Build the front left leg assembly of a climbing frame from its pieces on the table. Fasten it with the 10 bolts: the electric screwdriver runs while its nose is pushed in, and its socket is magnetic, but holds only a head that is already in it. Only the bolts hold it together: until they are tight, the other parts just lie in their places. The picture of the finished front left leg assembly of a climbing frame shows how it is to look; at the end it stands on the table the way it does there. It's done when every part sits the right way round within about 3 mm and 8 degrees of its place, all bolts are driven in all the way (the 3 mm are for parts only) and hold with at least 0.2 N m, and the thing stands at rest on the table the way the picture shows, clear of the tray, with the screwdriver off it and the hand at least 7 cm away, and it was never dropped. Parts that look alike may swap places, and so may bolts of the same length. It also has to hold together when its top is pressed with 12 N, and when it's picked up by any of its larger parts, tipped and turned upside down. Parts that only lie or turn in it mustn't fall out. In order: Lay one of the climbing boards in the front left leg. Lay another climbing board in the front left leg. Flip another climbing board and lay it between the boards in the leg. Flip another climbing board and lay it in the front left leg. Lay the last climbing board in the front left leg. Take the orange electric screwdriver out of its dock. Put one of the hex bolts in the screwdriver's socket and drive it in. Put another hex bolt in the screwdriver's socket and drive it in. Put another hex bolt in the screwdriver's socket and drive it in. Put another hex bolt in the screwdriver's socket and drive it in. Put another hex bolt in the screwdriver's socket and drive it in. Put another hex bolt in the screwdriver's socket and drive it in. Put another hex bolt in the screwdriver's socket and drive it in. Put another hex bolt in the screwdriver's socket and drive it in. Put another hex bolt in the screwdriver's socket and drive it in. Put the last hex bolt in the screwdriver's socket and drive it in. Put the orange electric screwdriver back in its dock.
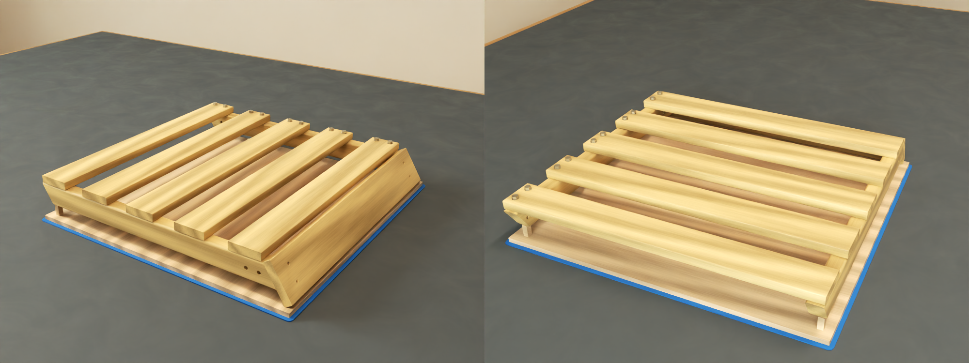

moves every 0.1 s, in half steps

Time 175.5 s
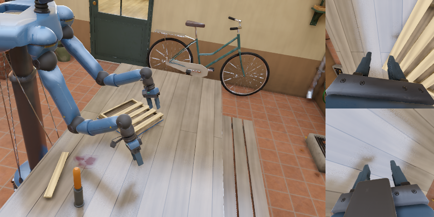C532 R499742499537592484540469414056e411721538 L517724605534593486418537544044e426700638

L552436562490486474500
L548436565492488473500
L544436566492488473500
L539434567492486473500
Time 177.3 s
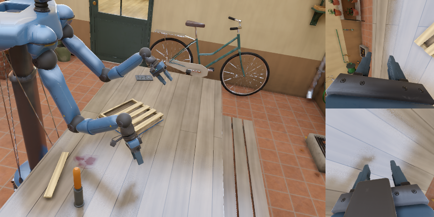C532 R499740499536592484540469414056e411719538 L533693635570570487434571524044e429700652

R500464500e500462500 L498462500e498464500
R498454500e500454500 L498454500e498456500
R498446500e498448500 L500448500e498448500
R500442500e498440500 L500442500e498440500
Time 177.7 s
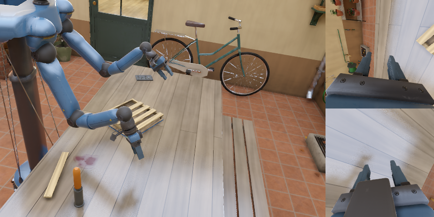C532 R499731499536592484540469414056e411710538 L533684635570570487434571524044e429690652

R500436500e498430500 L500436500e496434501
R500430500e497420503 L500432500e494426501
R500428500e493410504 L498430500e490418502
R500426500e487400505 L498426500e484410504
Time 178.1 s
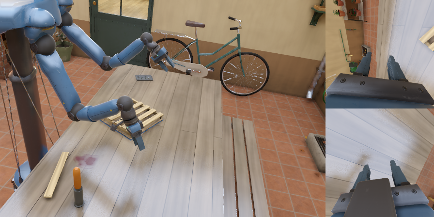C532 R499717499536592484540469414056e413699537 L533670635570570487434571524044e431678652

R498426500e483390508 L498424500e480404503
R500426500e478382509 L500426500e474398504
R500430500e472374513 L500430500e468396505
R500434500e467370516 L500434500e463394507
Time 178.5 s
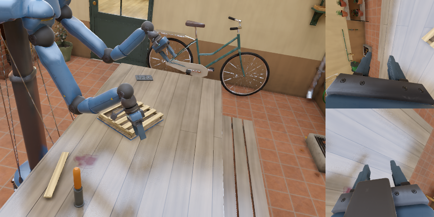C532 R499699499537592484540469414056e415687536 L533651635570570487433571524044e434664651

R498438500e463366517 L498438500e459394508
R500442500e459364518 L498442500e455396509
R500448500e458366520 L498450500e453400509
R498458500e454372521 L498458500e448406508
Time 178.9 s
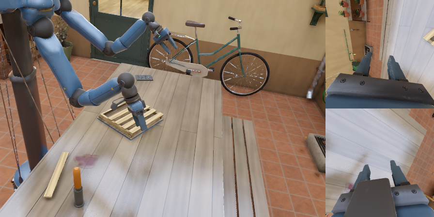C532 R499686499536592484540469414056e416677536 L533638635570571487433570524044e435653651

R498466500e454380521 L498466500e448414508
R500476500e454390521 L500476500e451424510
R500484500e458404520 L500486500e453436509
Re461420517 L498494500e457450508
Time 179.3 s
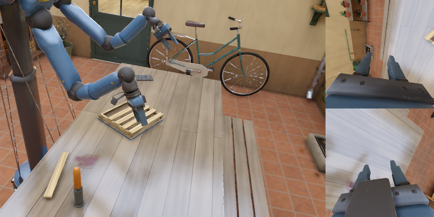C532 R499680499536592484540469414056e415668536 L533633635570570487433570524044e433645651

Re467436516 Le463462507
Re476452512 Le472470505
Re483466508 Le480478503
hold
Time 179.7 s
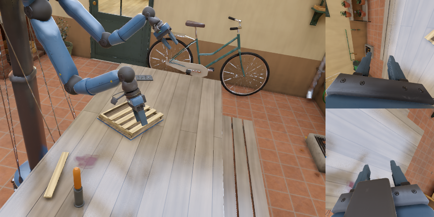C532 R499680499536592484540469414056e411660538 L533633635570570487434571524044e429640652

hold
hold
hold
hold
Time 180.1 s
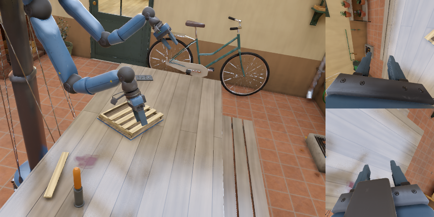C532 R499680499536592484540469414056e410660538 L533633635570570487434571524044e428640652

hold
hold
hold
hold
L500498500
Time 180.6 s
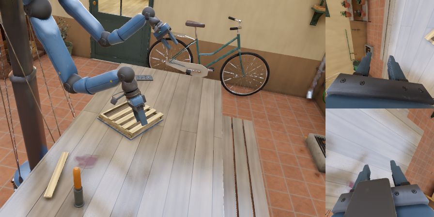C532 R499680499537592484540469414056e410660538 L533633635570570487434571524044e428640652

hold
hold
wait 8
R498498499500500500512
R490506492499496502500
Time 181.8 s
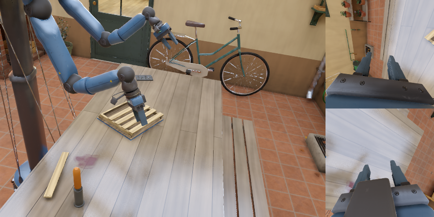C532 R499680499536592484540469414056e410660538 L533633635570570487434571524044e428640652

R475518483495492505500
R456536471494488508500
R440550463493482512500
R429556459491480514500
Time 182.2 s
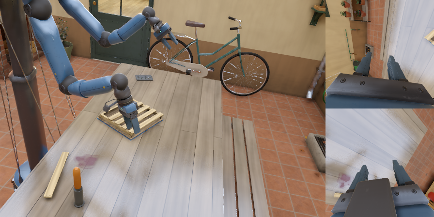C532 R488689492531593483552468421068e405662538 L533633635570570487434571524044e428640652

R423556463491478514500
R420556468491478514500
R419556470493478514500
R418554474495476515500
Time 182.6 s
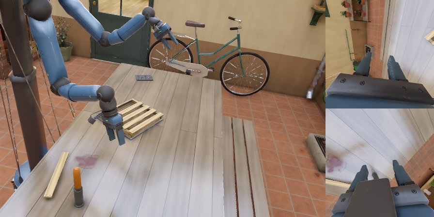C532 R470702484524595482568470433068e394666540 L533633635570570487434571524044e428640652

R417554479495476515500
R414552483495476514500
R411552488495476515500
R414552483497474515500
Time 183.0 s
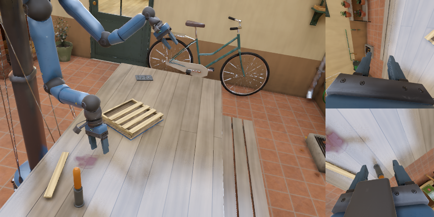C532 R451714481517597483582477448068e385669544 L533633635570570487434571524044e428640652

R418552474499474515500
R422552465499474515500
R423554461499474515500
R421554461501474514500
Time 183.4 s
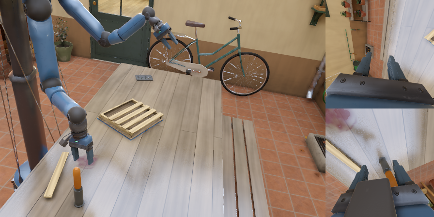C532 R434726473510599486593486466068e380669545 L533633635570570487434571524044e428640652

R418554466503474514500
R417552472503472512500
R416552477502472510500
R414552483504472509500
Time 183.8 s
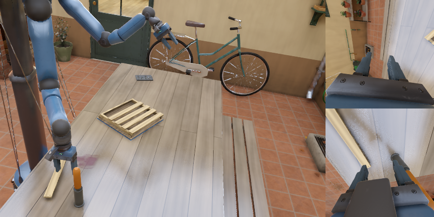C532 R415738467504599491599495486068e378669544 L533633635570570487434571524044e428640652

R413552488506472509500
R422552494506476509500
R438552498506480507500
R459546501503486503500
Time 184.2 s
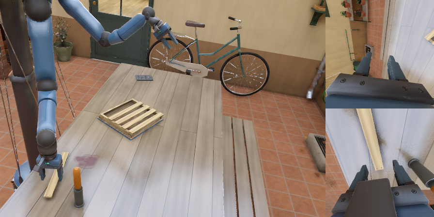C532 R399749466500600496600500504068e377669541 L533633635570570487434571524044e428640652

R480536503500494502500
R494522501
hold
hold
hold
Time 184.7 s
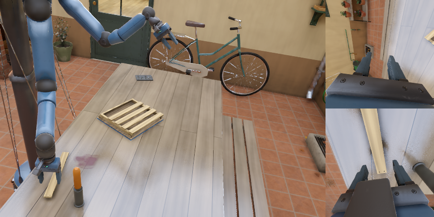C532 R398753466500600496600501505068e376669540 L533633635570570487434571524044e428640652

hold
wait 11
R498502500
R499514502
R497530505500500500482
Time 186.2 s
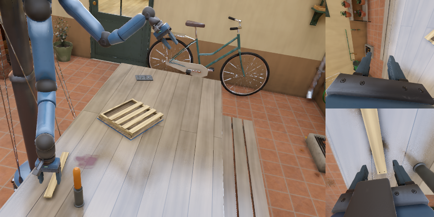C532 R398755466500600496600501505068e377669540 L533633635570570487434571524044e428640652

R499538502
R500536500
R500528500
R500518500
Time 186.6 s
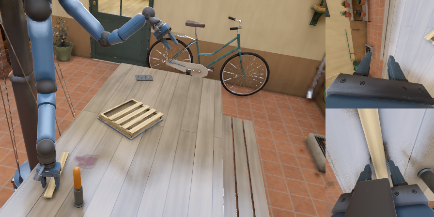C532 R398762467500600496600501505050e377668537 L533633635570570487434571524044e428640652

R500510500
R500506500
hold
R499500502
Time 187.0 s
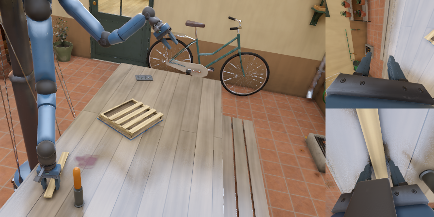C532 R398764466500600496600501505050e378668536 L533633635570570487434571524044e428640652

R499500502500500500460
R500500500500500500460
R500500500500500500460
hold
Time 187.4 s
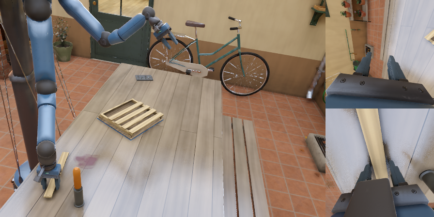C532 R398764467500600496600501505048e378668536 L533633635570570487434571524044e428640652

hold
R500500500500500500460
hold
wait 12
R500494500
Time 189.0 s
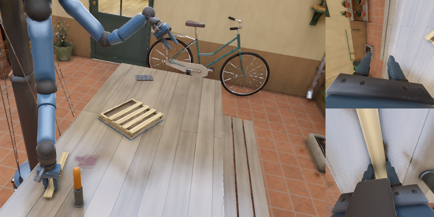C532 R398764467500600496600501505034e378668536 L533633635570570487434571524044e428640652

R500476500
R500456502
R503438503
R507432511502502500500
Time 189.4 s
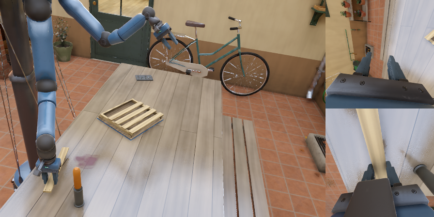C532 R398754467500600496600501505034e376669541 L533633635570570487434571524044e428640652

R521448528502506500500
R539468550502508500500
R550480570500510500500
R553484584502514500500
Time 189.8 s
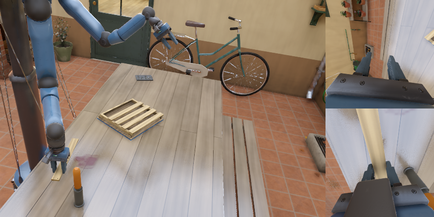C532 R407747480499600496600501498034e374670550 L533633635570570487434571524044e428640652

R548484591501514498500
R546484590501514498500
R550488583501514498500
R560492572503514497500
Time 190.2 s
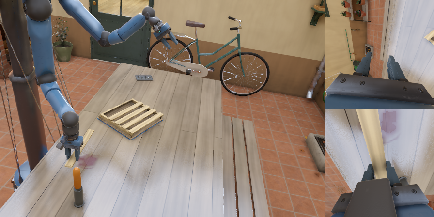C532 R418743498500600496599500487034e369670560 L533633635570570487434571524044e428640652

R573498563503512497500
R582502559502512500500
R583504563502512500500
R578504568503512497500
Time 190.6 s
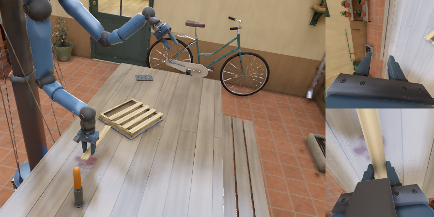C532 R435744512500600497597500477034e369670558 L533633635570570487434571524044e428640652

R573504573503512497500
R566502579501512498500
R559502585501510498500
R554500590504510499500
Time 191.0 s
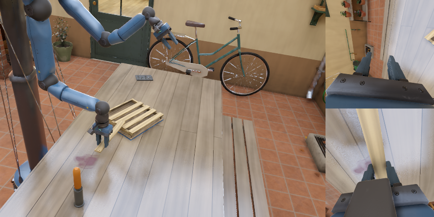C532 R448745530501600497595499469034e373670556 L533633635570570487434571524044e428640652

R549500593504512499500
R545500594504512499500
R537500596502510500500
R528498600502510500500
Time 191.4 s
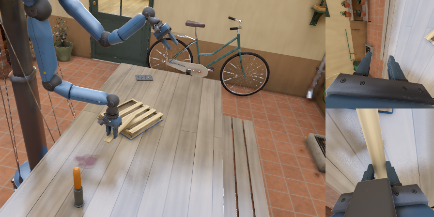C532 R456745548500600498593499462034e378670556 L533633635570570487434571524044e428640652

R520498602504510499500
R514500602504510499500
R508502603502510500500
R502500604502510500500
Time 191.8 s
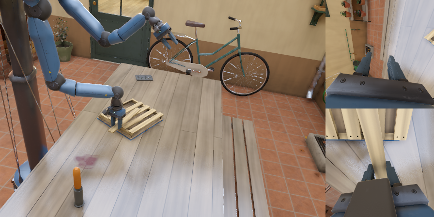C532 R459745573500600499589499454034e381670558 L533633635570570487434571524044e428640652

R494500604502510500500
R490498603502510500500
R483498603502510501500
R475498603502510501500
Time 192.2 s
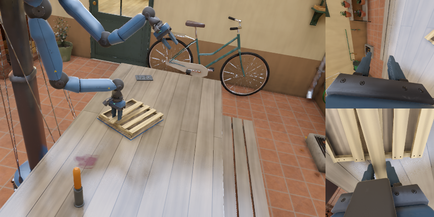C532 R456745596500600499585499447034e384669561 L533633635570570487434571524044e428640652

R470498600502510500500
R465498597502510500500
R459498594502508501500
R457498588502508501500
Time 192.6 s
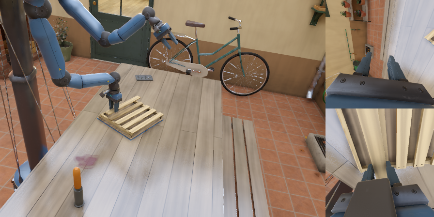C532 R448744616500600499581500442034e386669567 L533633635570570487434571524044e428640652

R461508571502508500500
R471516550
R482524527502502501500
R492526510
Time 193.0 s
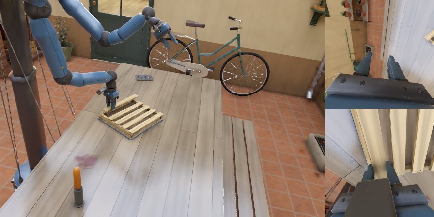C532 R442748625499600499579500439034e387668571 L533633635570570487434571524044e428640652

R499518502
hold
hold
hold
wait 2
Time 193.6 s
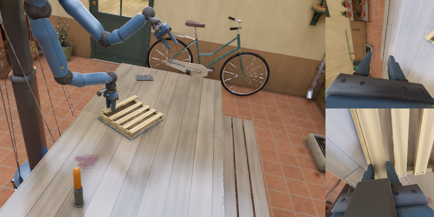C532 R442750625499600500579501439034e387668571 L533633635570570487434571524044e428640652

hold
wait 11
R495504497
R492512492500502498500
R491518490
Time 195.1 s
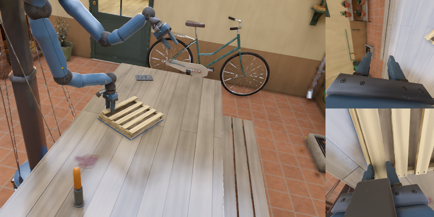C532 R441752624500600500579500438034e387668571 L533633635570570487434571524044e428640652

R495520495
R498516499
R500508500
R500504500
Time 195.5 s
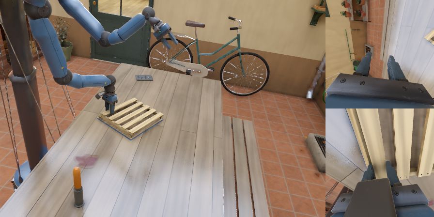C532 R441755624500600500579500438034e387668571 L533633635570570487434571524044e428640652

hold
R500502500
hold
R500500500
R500500500
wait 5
R500500500500500500514
R500500500500500500510
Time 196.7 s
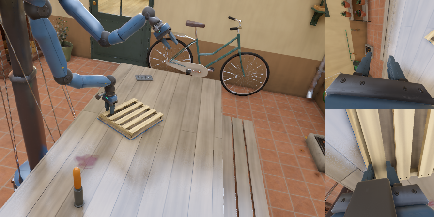C532 R441755624500600500579500438034e387668571 L533633635570570487434571524044e428640652

hold
hold
hold
hold
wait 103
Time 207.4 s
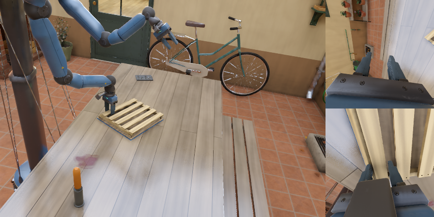C532 R441755624500600500579500438044e387668571 L533633635570570487434571524044e428640652

R498488500
R500468500
R507454494500500500518
R517450486500502500500
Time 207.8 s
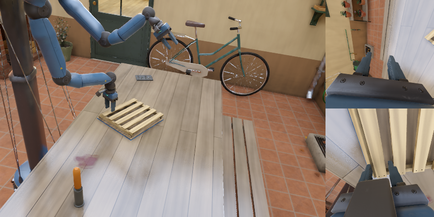C532 R442748623500600500579500438044e386668569 L533633635570570487434571524044e428640652

R536454471502506500500
R558466449500510500500
R569476434500512500500
R572478430500514498500
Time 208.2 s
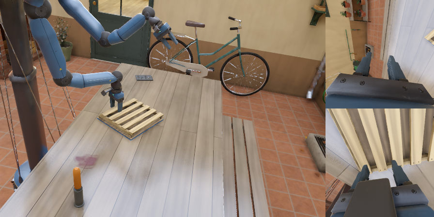C532 R454741612500600501574500432062e388668567 L533633635570570487434571524044e428640652

R569476426500514498500
R562476422500512498500
R554478417500512498500
R550480414500512498500
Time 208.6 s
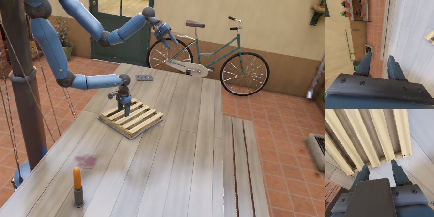C532 R468736594501600501567500425062e392668564 L533633635570570487434571524044e428640652

R547480413500512498500
R544480409498512499500
R537480407498512499500
R531480406498512499500
